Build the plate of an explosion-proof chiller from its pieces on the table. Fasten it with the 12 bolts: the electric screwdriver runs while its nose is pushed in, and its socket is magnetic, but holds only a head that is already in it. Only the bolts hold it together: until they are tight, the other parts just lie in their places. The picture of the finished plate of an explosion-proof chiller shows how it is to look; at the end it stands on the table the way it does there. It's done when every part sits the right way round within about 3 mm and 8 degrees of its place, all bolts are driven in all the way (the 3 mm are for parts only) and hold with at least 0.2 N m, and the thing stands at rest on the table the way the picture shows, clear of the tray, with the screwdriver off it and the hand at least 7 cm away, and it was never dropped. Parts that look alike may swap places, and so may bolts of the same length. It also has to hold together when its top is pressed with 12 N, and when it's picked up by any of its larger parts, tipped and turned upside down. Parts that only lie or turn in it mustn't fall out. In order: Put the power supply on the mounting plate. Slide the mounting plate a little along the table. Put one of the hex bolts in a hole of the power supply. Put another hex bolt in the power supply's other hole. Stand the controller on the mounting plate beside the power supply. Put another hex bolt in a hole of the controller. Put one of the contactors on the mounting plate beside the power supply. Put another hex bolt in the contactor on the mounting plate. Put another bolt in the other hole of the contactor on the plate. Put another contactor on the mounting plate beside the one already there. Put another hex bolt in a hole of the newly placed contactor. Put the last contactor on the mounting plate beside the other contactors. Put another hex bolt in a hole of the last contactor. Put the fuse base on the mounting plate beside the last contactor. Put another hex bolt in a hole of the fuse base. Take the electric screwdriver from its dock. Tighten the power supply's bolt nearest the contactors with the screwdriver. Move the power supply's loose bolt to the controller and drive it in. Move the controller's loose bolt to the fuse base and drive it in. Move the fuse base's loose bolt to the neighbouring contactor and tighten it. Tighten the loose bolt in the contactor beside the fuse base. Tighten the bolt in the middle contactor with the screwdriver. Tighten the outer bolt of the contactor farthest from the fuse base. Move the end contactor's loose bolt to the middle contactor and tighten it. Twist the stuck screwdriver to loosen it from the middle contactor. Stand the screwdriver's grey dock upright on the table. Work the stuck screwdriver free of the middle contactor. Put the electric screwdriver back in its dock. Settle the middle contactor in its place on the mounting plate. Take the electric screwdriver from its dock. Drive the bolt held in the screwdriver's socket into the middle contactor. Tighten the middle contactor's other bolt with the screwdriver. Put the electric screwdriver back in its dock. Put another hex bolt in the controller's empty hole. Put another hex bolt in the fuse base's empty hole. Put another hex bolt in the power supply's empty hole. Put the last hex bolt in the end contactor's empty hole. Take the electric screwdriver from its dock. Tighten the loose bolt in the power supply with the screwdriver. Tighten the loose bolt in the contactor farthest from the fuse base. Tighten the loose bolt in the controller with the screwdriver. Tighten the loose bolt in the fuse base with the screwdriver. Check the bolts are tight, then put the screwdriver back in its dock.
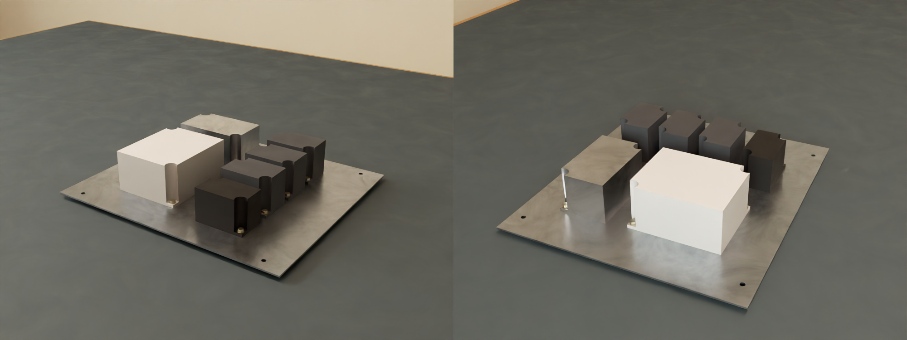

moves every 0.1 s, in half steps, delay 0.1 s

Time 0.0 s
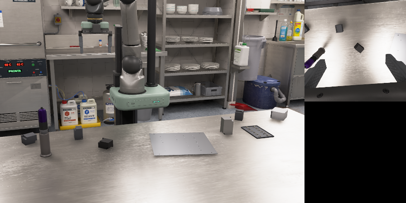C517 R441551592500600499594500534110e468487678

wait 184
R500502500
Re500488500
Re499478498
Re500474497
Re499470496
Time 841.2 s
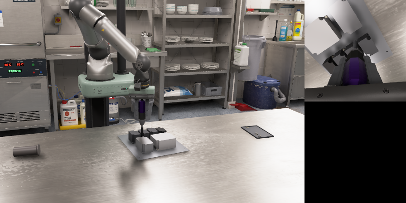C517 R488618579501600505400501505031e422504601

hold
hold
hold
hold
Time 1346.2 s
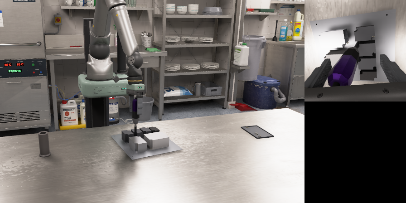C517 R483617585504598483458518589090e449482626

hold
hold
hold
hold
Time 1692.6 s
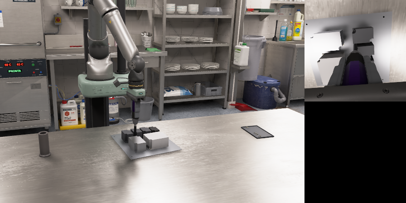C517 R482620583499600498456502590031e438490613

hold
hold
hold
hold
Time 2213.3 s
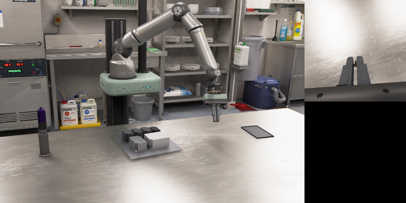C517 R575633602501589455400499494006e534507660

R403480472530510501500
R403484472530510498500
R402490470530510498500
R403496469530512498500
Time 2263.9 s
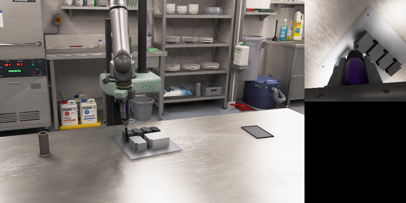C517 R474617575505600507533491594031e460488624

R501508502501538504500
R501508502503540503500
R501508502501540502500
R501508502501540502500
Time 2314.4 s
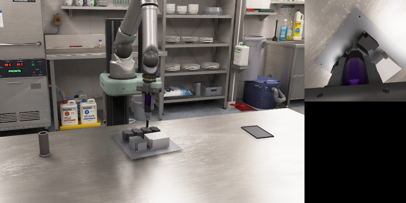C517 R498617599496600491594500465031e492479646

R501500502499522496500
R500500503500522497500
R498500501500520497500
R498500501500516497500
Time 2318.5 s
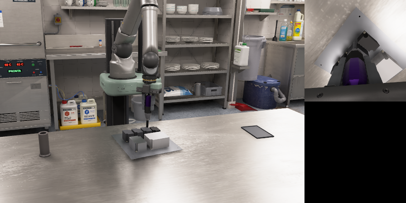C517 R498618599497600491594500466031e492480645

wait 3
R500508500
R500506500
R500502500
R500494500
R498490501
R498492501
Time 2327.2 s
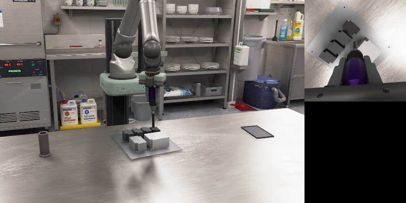C517 R504603580503600507594499466031e488482640

R508526525494500502500
R507538518
R505540512
R500536506
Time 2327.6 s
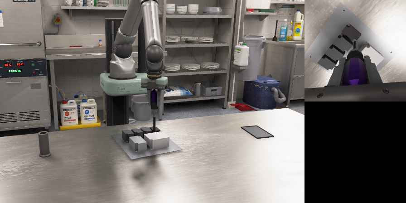C517 R505610585502600503594499467031e490482641

R498530504
R500520503
R500512503
R501506502
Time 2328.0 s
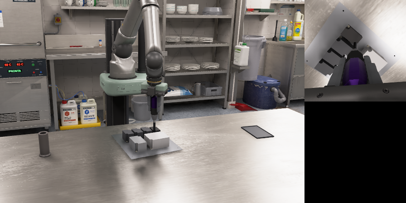C517 R505616586502600503594499467031e492485637

R500504500
R500502500500494500500
R500502500500488500500
R500502500499482498500
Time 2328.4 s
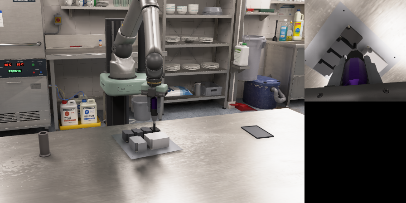C517 R505617586502600503595499470031e492485637

R500502497499476498500
R502502499499474498500
R503502500499474498500
R503502503499474498500
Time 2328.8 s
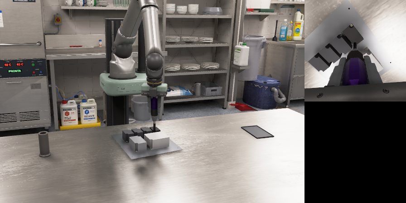C517 R506617586502600503599498487031e490485636

R500502503499474498500
R498502504500474497500
R498504504500474497500
R497504503500472497500
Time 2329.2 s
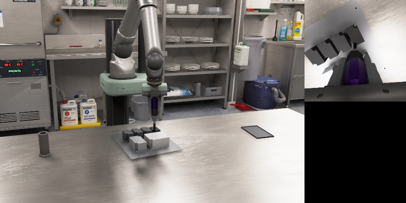C517 R506617587503600503600497507031e488485635

R497502503502474499500
R497502500500474500500
R499502498500472500500
R499502496500474500500
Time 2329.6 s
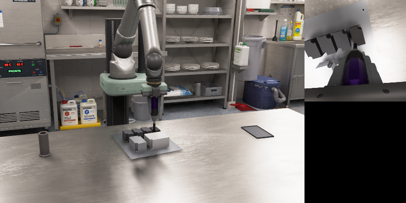C517 R506617588503600503596496528031e486485634

R500502497499474498500
R500502497497476500500
R502502499497478500500
R502502499499484498500
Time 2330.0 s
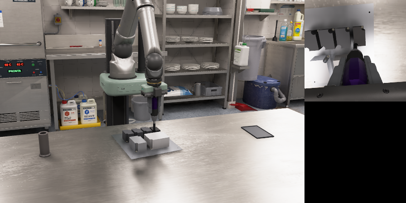C517 R506617588503600504589495546031e484485633

R500502500499492498500
R500504500
hold
hold
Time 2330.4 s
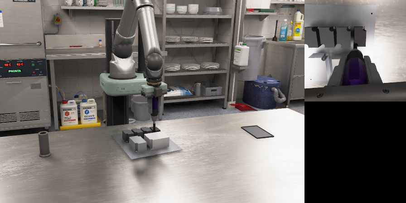C517 R506617588503600504586495551031e483485633

hold
hold
hold
hold
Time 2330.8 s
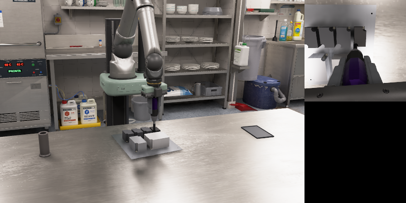C517 R506617588503600504586495551031e483485633

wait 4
R500500500498508501500
R500502500498520501500
R500502500498534501500
R500504500501544502500
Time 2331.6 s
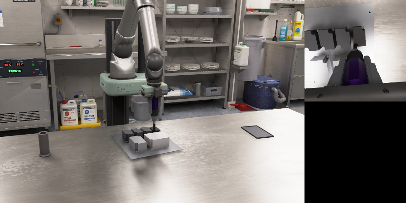C517 R506617588503600504593496537031e485485633

R500506500500546503500
R500506500500542503500e524504506
R500504500501534502500
R500504500501528502500
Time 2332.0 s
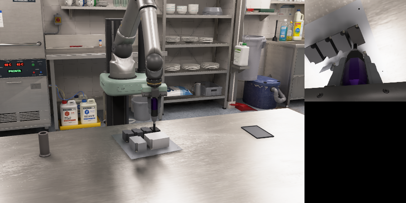C517 R506618587503600503599497510031e488485634

R500506500500524500500
R500506500498520501500
R500506500500520503500
R500506500500522500500
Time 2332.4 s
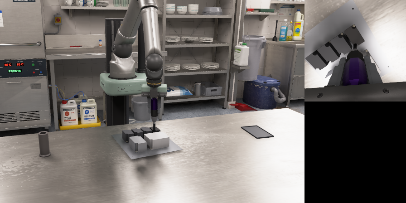C517 R506618587502600503600498494031e490485635

R500508500500522500500
R500508500500522503500
R500508500500520503500
R498508501500518500500
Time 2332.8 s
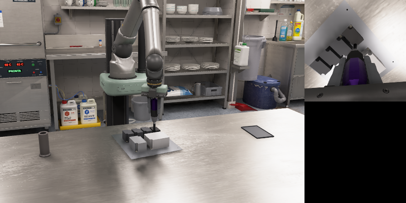C517 R506618587502600503597499476031e492486636

R498508501500516500500
R500508500500510500500
R500508500500504500500
hold
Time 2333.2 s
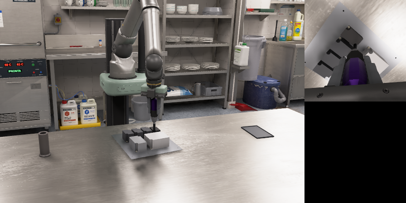C517 R505618586503600503594499467031e493486636

hold
R501508502498500501500
hold
hold
hold
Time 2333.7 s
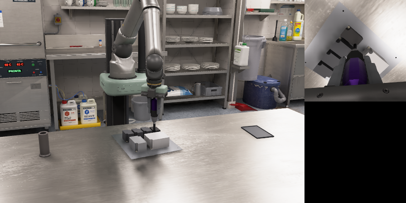C517 R505618587502600503594499467031e493486636

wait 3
R500506500
R500504500
R499498498
R499492498
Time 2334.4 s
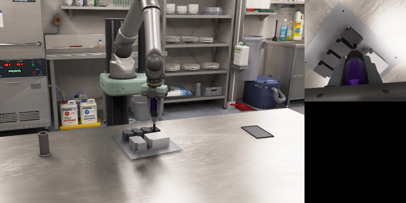C517 R505618587502600503594499467031e493486636

R499490498
R499488498
hold
R500496500
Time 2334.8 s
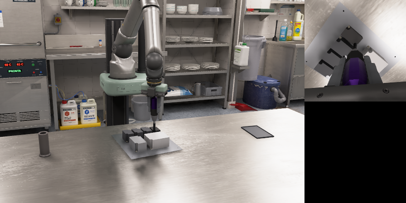C517 R505616586502600503594499467031e492485638

hold
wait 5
R500496500
R500486500
R500476497
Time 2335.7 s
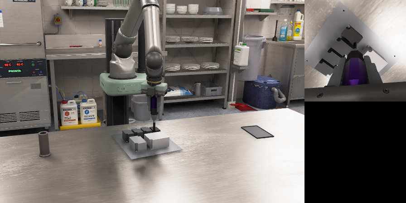C517 R505616586502600503594499467031e492485638

R499462493
R495450488
R483450480503500500500
R470460470504500499500
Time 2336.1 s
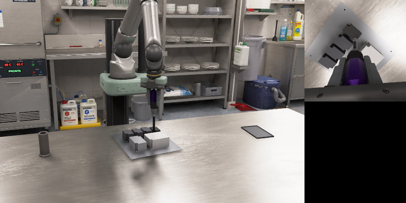C517 R504607584502600503594499467031e490481642

R456478461506500498500
R450490459506500498500
R457496468
R472498479502500499500
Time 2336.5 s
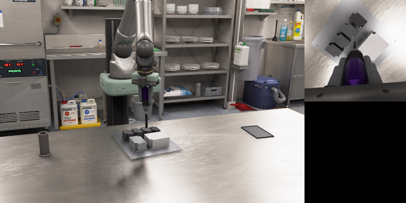C517 R494602575503600507594499467031e484482637

R487498490
hold
hold
hold
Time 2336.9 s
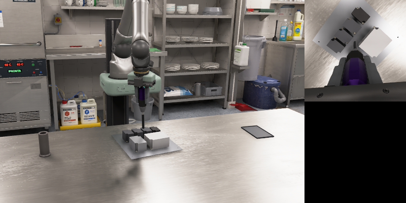C517 R492602574504600508594499467031e484482636

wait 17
R501500504
R503502513498500501500
R507508520
R509522523497500500500
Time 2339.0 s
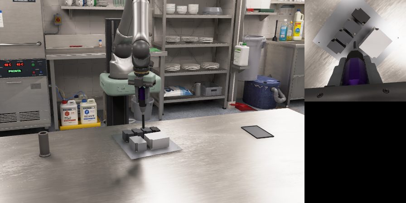C517 R492603575503600507594499467031e484482637

R508534519497500500500
R505538512
R502538509
R500534506
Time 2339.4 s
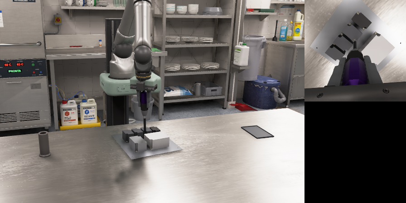C517 R494611580503600506594499467031e486484635

R501526504
R503518503
R500510503
R498506501
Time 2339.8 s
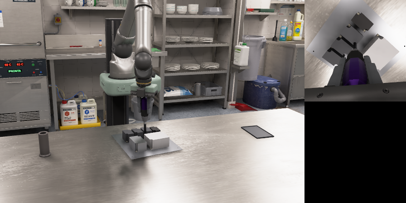C517 R494616580503600505594499467031e487486632

R499502498500498500500
R499502498500492500500
R500502500500486500500
R500502500499480498500
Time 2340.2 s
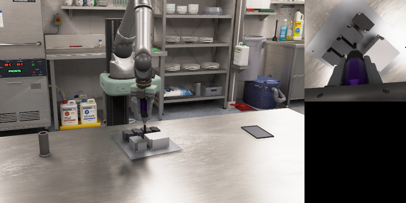C517 R494617580503600506595499470031e486487632

R502502499499476498500
R503502500499474498500
R504502502499472498500
R503502503497472497500
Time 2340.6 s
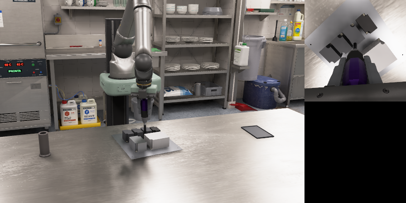C517 R495617581503600506599498486031e485486631

R501502504499472496500
R500502503500474497500
R498504504500474497500
R497504503500474497500
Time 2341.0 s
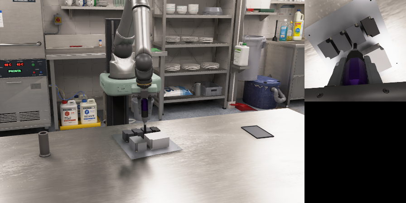C517 R495617581503600505600496507031e483486631

R497504500500472497500
R497504497499472498500
R499504498499474498500
R500502497499474498500
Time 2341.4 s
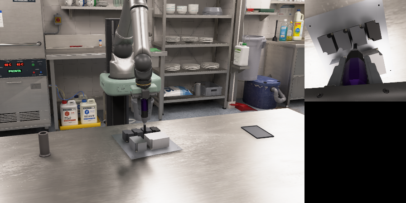C517 R495617582504600506596494528031e480486630

R502502496499474498500
R503502497497476500500
R503502500496480498500
R502504499
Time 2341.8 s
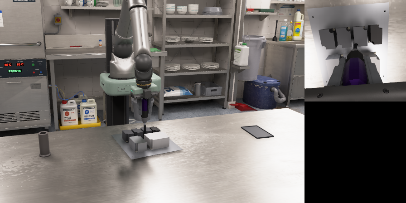C517 R495617582504600507589493546031e479486629

R502502499499496498500
hold
R500502500
hold
